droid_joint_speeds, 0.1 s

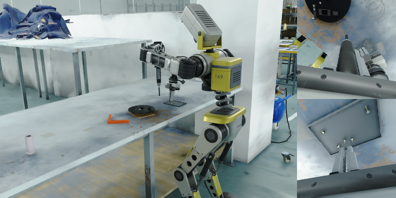R joints 44 42 -48 96 -115 90 142, 460 -202 42, 4 19 -98, -98 22 0, 6. L joints 100 -2 -91 66 -80 93 101, 464 -73 231, -1 -1 -100, 53 -85 1, 30. Torso joints 377. Base. Camera -794 1528 649, 62 -73 -27, -77 -64 -3

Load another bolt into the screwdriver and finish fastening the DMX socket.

[-0.05, -0.01, -0.02, -0.04, -0.05, -0.08, 0.01, 0.93, 0.00, 0.00, 0.00, 0.00, 0.00, 0.00, 0.00, 0.82, 0.000, 0.000, 0.000, 0.00]
